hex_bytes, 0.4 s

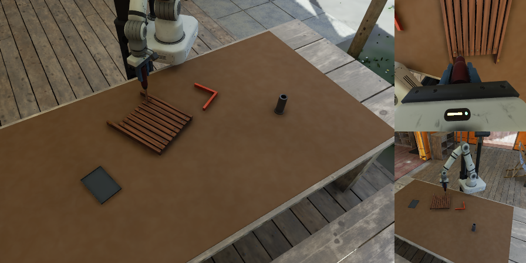R -229 886 1013, 0 100 0, -55 0 -84, 34. Base. Camera 1849, 0 78 62, 100 -1 0

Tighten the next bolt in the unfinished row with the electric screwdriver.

7B980D87C800800800FFF800800800
